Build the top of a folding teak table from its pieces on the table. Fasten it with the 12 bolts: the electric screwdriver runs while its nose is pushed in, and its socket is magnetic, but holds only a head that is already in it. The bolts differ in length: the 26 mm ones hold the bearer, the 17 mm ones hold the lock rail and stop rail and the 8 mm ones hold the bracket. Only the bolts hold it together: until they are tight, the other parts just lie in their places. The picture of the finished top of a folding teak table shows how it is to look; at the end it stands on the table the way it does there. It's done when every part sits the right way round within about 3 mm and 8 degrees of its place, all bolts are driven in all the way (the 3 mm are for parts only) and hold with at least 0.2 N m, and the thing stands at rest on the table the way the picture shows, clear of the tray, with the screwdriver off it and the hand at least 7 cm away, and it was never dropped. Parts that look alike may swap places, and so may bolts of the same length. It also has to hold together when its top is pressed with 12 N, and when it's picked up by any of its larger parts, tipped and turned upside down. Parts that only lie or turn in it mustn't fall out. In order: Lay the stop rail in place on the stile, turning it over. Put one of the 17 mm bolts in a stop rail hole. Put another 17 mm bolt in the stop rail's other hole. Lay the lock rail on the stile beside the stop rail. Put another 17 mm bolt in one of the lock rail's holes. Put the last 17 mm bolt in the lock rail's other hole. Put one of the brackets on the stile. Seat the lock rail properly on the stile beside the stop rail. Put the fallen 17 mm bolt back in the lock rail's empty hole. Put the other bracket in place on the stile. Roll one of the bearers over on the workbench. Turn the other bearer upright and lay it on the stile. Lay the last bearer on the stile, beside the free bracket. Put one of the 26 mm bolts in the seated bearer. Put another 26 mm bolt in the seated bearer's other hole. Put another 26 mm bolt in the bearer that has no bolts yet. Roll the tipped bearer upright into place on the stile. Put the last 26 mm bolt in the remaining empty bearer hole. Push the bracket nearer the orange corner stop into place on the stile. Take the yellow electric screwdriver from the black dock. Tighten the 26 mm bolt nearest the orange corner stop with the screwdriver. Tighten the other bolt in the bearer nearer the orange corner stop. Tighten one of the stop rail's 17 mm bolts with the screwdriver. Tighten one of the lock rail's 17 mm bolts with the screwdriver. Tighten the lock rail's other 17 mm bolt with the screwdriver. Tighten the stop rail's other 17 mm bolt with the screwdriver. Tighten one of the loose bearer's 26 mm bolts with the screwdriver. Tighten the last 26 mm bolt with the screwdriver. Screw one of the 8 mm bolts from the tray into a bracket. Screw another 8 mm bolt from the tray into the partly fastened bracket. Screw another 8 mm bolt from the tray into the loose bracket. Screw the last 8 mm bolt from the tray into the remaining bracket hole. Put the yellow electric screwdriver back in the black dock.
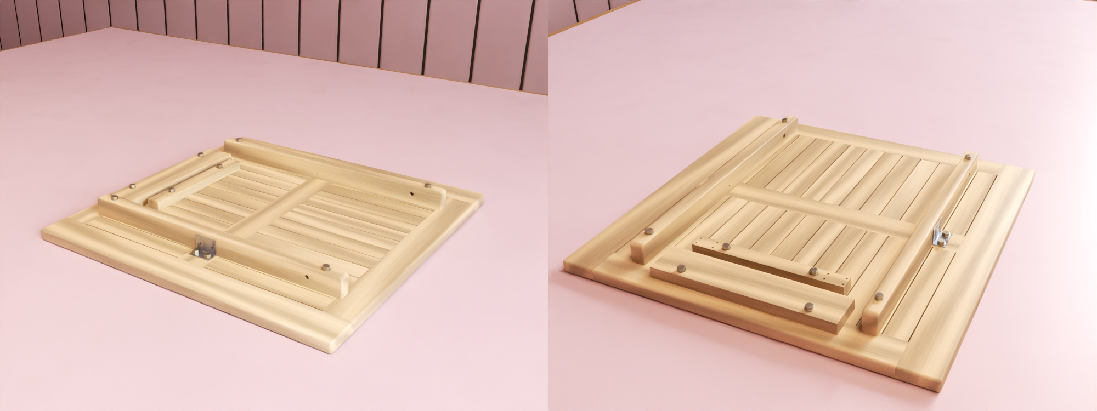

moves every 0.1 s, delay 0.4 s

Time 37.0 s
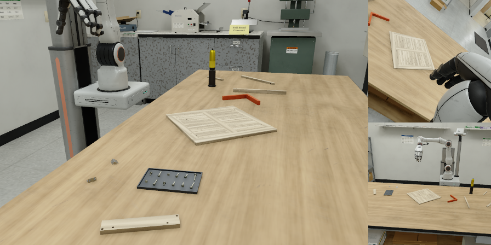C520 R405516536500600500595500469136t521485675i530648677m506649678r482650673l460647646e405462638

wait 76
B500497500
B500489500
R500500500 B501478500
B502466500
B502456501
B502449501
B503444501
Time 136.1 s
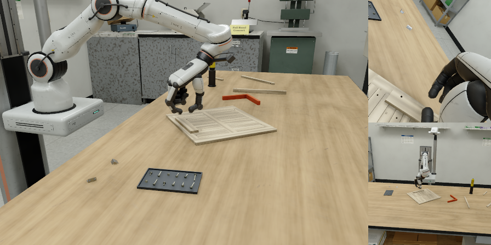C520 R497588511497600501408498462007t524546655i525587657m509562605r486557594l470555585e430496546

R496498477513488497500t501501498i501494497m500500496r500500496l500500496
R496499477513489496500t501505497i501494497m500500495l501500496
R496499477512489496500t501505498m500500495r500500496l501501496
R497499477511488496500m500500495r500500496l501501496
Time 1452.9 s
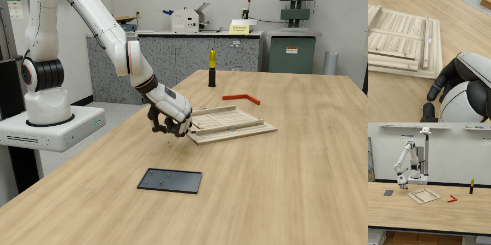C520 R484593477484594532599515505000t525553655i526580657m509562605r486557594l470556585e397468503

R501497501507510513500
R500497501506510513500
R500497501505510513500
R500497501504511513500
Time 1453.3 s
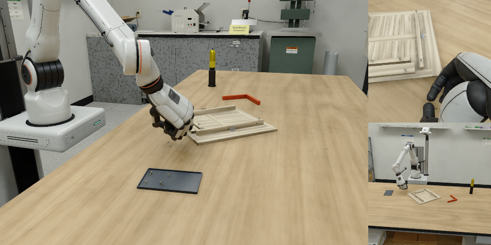C520 R484591478474584548594533493000t525553655i526580657m509562605r486557594l470556585e401471499

R499498501504511513500
R499498501503511513500
R499498501502511514500
R499498501501510514500
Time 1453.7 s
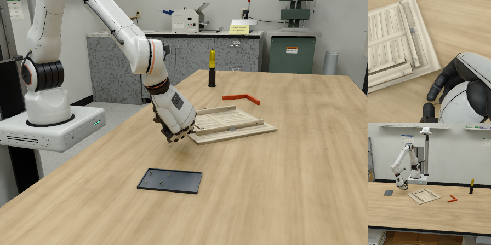C520 R484589479468573561584552483000t525553655i526580657m509562605r486557594l470556585e405473497

R499498501500511514500
R498498502500511513500
R498498502499511513500
R498499502498511513500
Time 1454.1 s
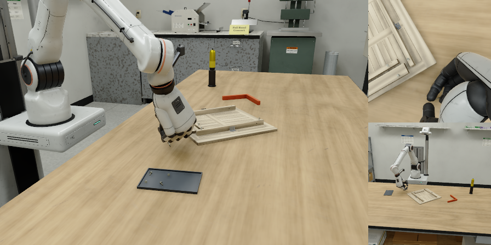C520 R483588480466562570567569472000t525553655i526580657m509562605r486557594l470556585e409475495

R499498502497511513500
R499498502497512513500
R498499502496512513500
R498499502496511512500
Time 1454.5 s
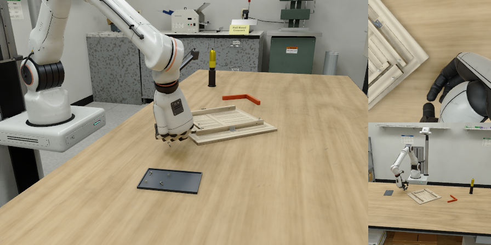C520 R483587481467555576545580461000t525553655i526580657m509562605r486557594l470556585e411477495

R498499503495511511500
R498499503494512512500
R498499502494512512500
R498499502494511511500
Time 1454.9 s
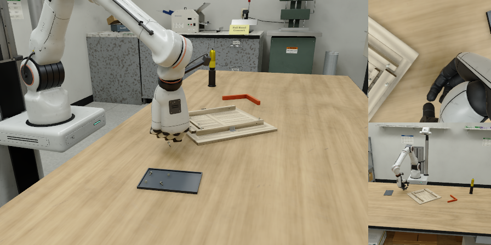C520 R483586481471553580520585451000t525553655i526580657m509562605r486557594l470556585e413477496

R498499503493511510500
R498498503492512510500
R498499503492512510500
R498500503491511510500
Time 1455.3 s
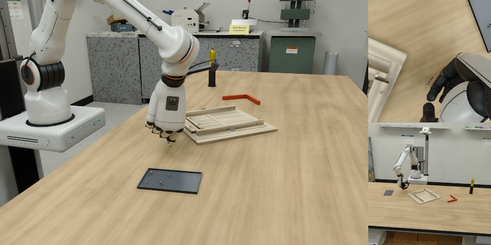C520 R483586482477555580495582442000t525553655i526580657m509562605r486557594l470556585e415478497

R498500503491511509500
R498499504491512509500
R497499503490512508500
R498500504489511508500
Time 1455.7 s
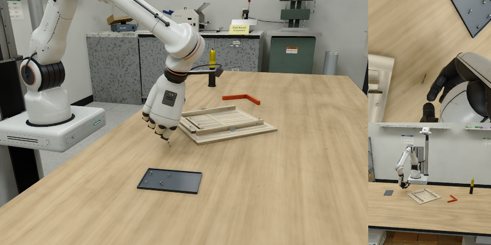C520 R482586483483561577471572437000t525553655i526580657m509562605r486557594l470556585e416477500

R498500504490511508500
R499500504489512507500
R498500504489512506500
R498501505488511506500
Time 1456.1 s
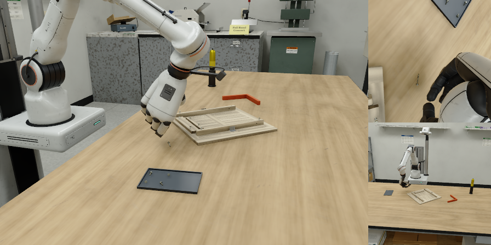C520 R482587484488571570450557434000t525553655i526580657m509562605r486557594l470556585e417477502

R498501504488512506500
R499501504488512505500
R498501504488511505500
R498501505488511504500
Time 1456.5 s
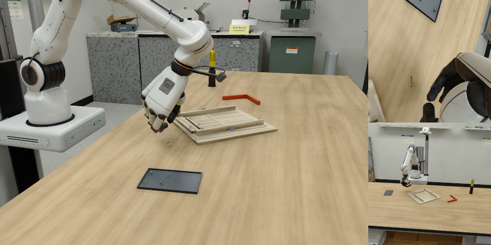C520 R482588485492581559433540437000t525553655i526580657m509562605r486557594l470556585e418477505

R498501505487511504500
R498501504487511504500
R499502505487511503500
R499503505487511502500
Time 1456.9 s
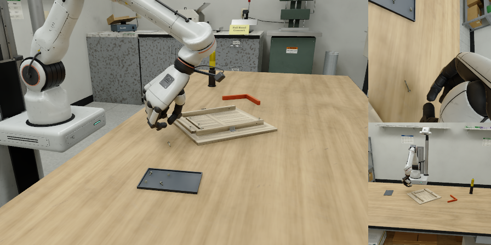C520 R482589486495590543420522445000t525553655i526580657m509562605r486557594l470556585e420477508

R498504505486511502500
R498505504486511502500
R499504504488509501500
R499503503491507501500
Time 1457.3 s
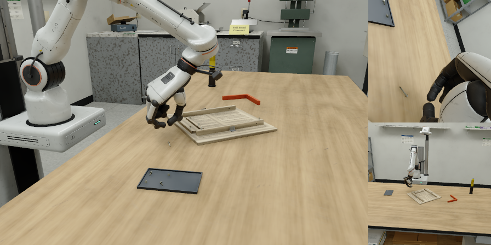C520 R481590487496596527411509455000t525553655i526580657m509562605r486557594l470556585e422478512

R499502503494505500500
R499501501497503500500
hold
R499500500500500500500
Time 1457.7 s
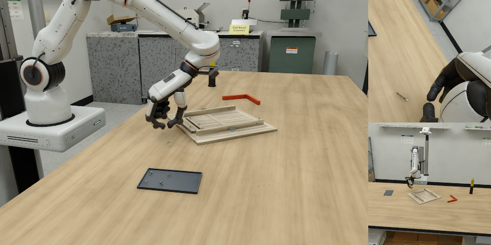C520 R481593488496600505404497471000t525553655i526580657m509562605r486557594l470556585e425480514

hold
hold
hold
hold
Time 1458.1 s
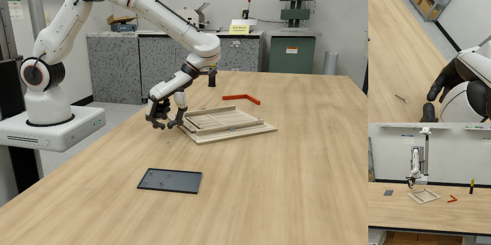C520 R481593488495600499403495477000t525553655i526580657m509562605r486557594l470556585e426481515

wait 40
R499499500500501499500
hold
hold
hold
hold
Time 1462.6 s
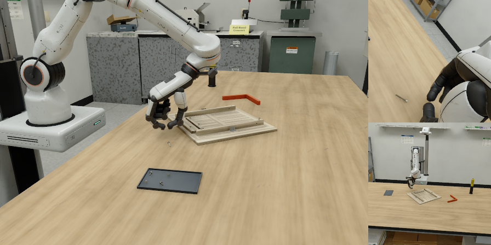C520 R481593488496600499403495477000t525553655i526580657m509562605r486557594l470556585e426481515

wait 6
R499500498
R501505490
R503509482500499499500
R504510479
R503509482
R502510487
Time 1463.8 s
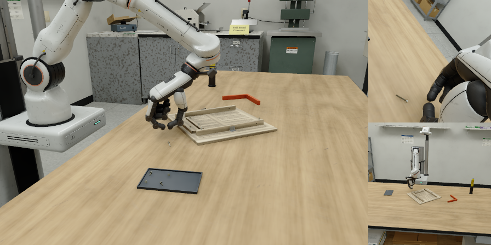C520 R481594488496600499403496477000t525553655i526580657m509562605r486557594l470556585e426481515

R501509492
R500508497
R499506500
hold
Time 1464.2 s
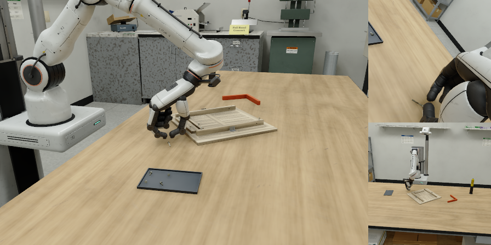C520 R483599479496600499403496477000t525553655i526580657m509562605r486557594l470556585e429484512

R499500500
hold
hold
hold
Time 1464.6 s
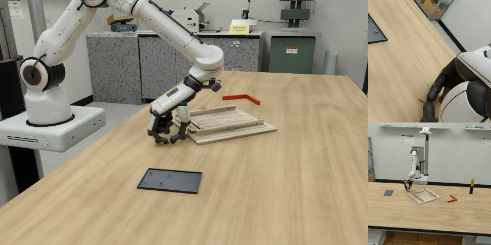C520 R484602478497600499403497477000t525553655i526580657m509562605r486557594l470556585e430485511

hold
R499501500
R499502500
R499502500
R499501500
R499501500
R500502500i500501500
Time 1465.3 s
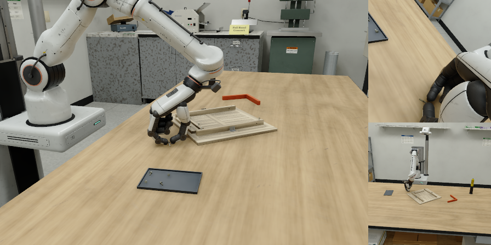C520 R484603478497600499403497477000t525553655i526580657m509562605r486557594l470556585e430485511

hold
R499501500t500503500i500497501
Rt500504500i500496501
hold
Rt500504500i501496500
Rt500500499i500499500l500500499
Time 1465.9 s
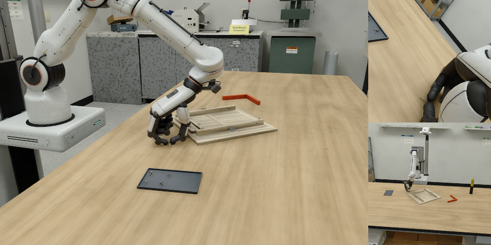C520 R484603478497600499403497477000t525554654i526581656m509562605r486557594l470556585e431486511

Rt500502499i500497499m500500496r500500496l500500496
hold
Rm500500495r500500496l501500496
Rt500502499m500500495r500500496l501501496
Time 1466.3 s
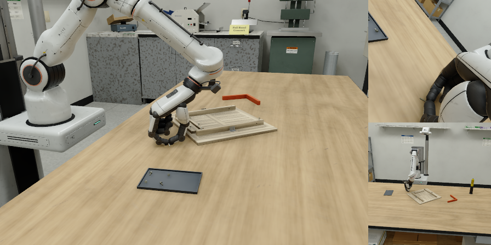C520 R483603478497600499403497477000t525558655i527576656m509562605r486557594l470556585e431486511

Rr500500496
Rm500500496r500501496l500501497
R499499500m500500496r500501496l500501497
R499498500m500500496
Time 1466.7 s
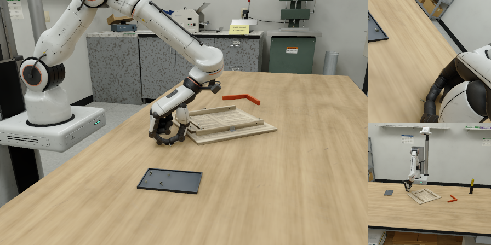C520 R484603478497600499403497477000t525558654i527575656m509562600r486557590l470556580e431486511

R499493500m500501497r500501497l499501498
R500487500r499502498
R500484500r499501499
R499485499m500500501l500500501
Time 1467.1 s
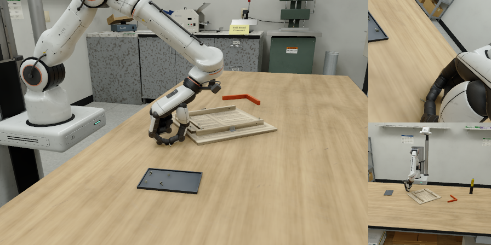C520 R484603478497600499403497477000t525558654i526575656m510562595r486558584l470557576e431486511

R499490499r500500501
R499495500
hold
hold
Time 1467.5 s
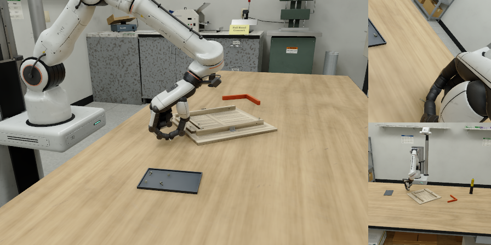C520 R484598478497600499403497477000t525558654i526575656m510563593r485559582l469558575e429484511

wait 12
R500498501
R503496504501502499500
R508493509503504498500
R513489516506507497500
R517485522508510497500
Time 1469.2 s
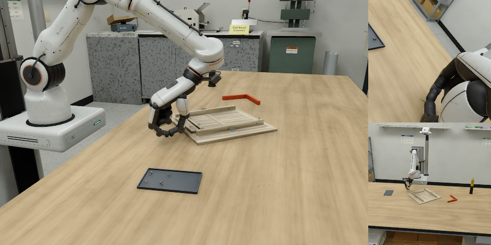C520 R484596478497600499403497477000t525558654i526575656m510563593r486559583l469558576e428483511

R521482526509512496500
R523483530510513495500
R524484532511513494500
R525486532512514494500
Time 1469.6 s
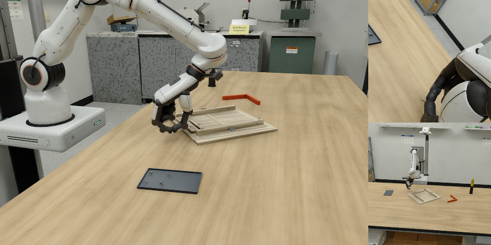C520 R486594481499600502402499481000t525558654i526575656m510563593r486559583l469558576e429484511

R525488531512514494500
R525490531512514493500
R524491532511514493500
R524491532511514493500
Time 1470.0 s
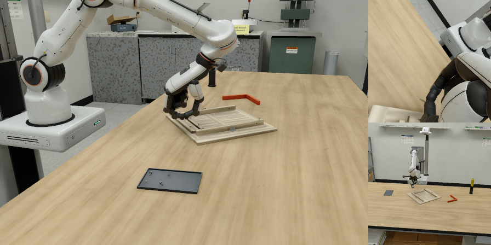C520 R497587494506599514400506500000t525558654i526575656m510563593r486559583l469558576e431486511

R525492531512513493500
R524494532512513493500
R524496532512514493500
R524496533512514493500
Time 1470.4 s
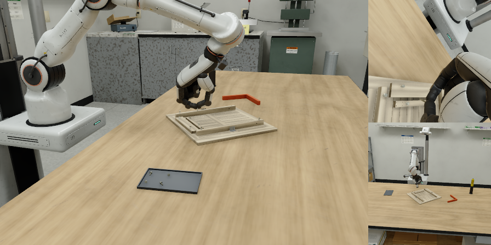C520 R510582511520594528404513525000t525558654i526575656m510563593r486559583l469558576e433487510

R524497532512514493500
R523499532512514493500
R524501532512514493500
R524504532511514493500
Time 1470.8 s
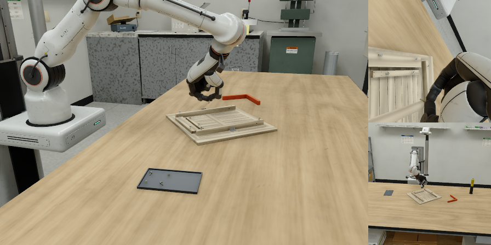C520 R522579526534586537413515546000t525558654i526575656m510563593r486559583l469558576e433488511

R524506533511514493500
R523507532511514493500
R520507528510513493500
R515506522508510494500
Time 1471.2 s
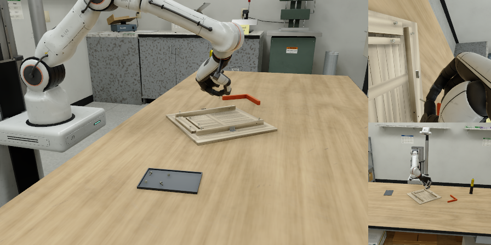C520 R534578540549577542425512565000t525558654i526575656m510563593r486559583l469558576e434488512

R509504514506507496500
R505503509504504497500
hold
R499500500
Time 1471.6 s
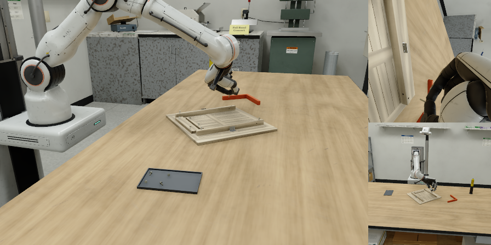C520 R545581553561567541439508579000t525558654i526575656m510563593r486559583l469558576e435489516

hold
hold
hold
hold
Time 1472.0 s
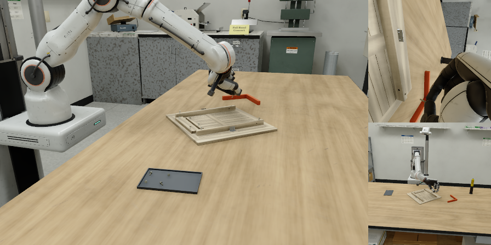C520 R550583559568562540447504584000t525558654i526575656m510563593r486559583l469558576e435489517

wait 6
R499500500
R499505499
R498511498
R497515497
R497514498
R498508499
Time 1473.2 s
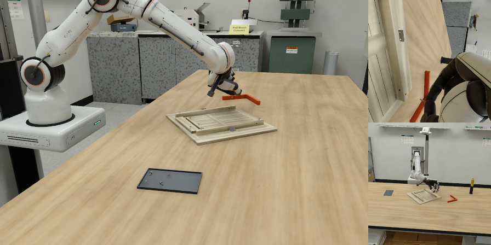C520 R550583559568561540447504584000t525558654i526575656m510563593r486559583l469558576e435489517

hold
hold
hold
hold
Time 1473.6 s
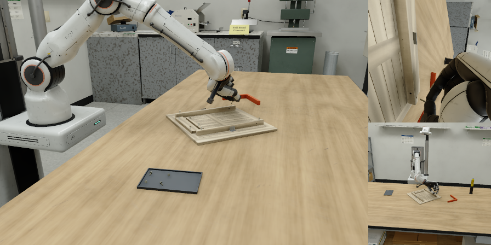C520 R549589559568561540447504584000t525558654i526575656m510563593r486559583l469558576e437491516

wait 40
R498500499
R498502499
R498502499
R499501500
R499500500
hold
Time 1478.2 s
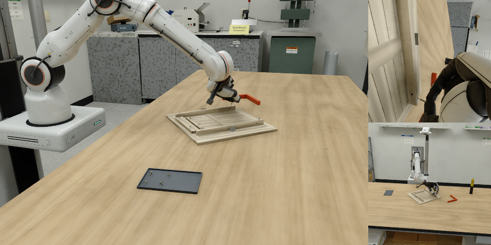C520 R549590559568561540447504584000t525558654i526575656m510563593r486559583l469558576e437491516

R499499500
hold
hold
hold
hold
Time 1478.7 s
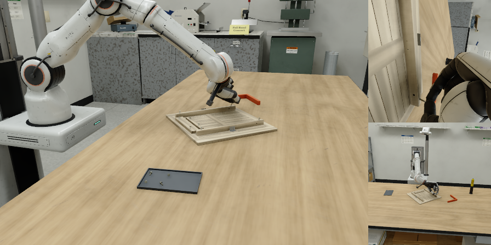C520 R549591559568561540447504584000t525558654i526575656m510563593r486559583l469558576e438492516

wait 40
R500500500
R500500501
hold
R499499501
hold
R499500500
R499500499
R499500499
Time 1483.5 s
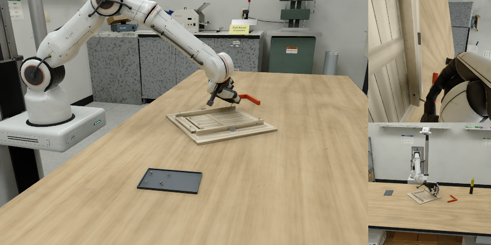C520 R549591559568561540447504584000t525558654i526575656m510563593r486559583l469558576e438492516

hold
hold
hold
hold
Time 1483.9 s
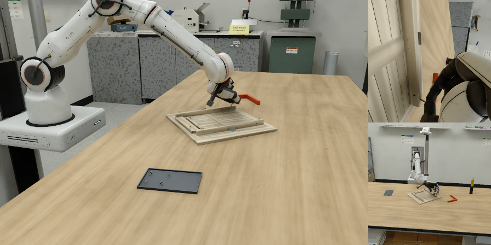C520 R549591559568561540447504584000t525558654i526575656m510563593r486559583l469558576e438492517

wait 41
R498499499501500498500
R497500498503500497500
R497500497505500495500
R497500497507500493500
